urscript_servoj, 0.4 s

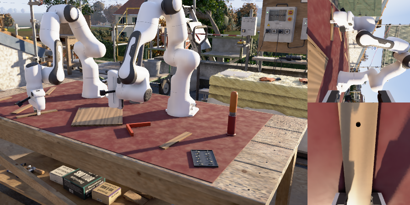R joints 1 29 2 136 -3 15 26, 549 -326 775, -1 0 -100, -33 -94 0, 33. L joints 22 13 -10 152 102 89 -75, 407 86 950, 0 -100 0, -1 0 100, 55. Camera 1625 1195 1341, -80 -52 -28, -55 84 1
servoj([0.0213, 0.5024, 0.0362, 2.3769, -0.0590, 0.2658, 0.4489]) # right
rq_move(149) # right
servoj([0.3759, 0.2228, -0.1668, 2.6555, 1.7872, 1.5496, -1.3089]) # left
rq_move(80) # left

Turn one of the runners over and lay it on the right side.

servoj([0.0215, 0.4949, 0.0366, 2.3771, -0.0586, 0.2733, 0.4489]) # right
rq_move(255) # right
servoj([0.3756, 0.2248, -0.1668, 2.6559, 1.7863, 1.5497, -1.3104]) # left
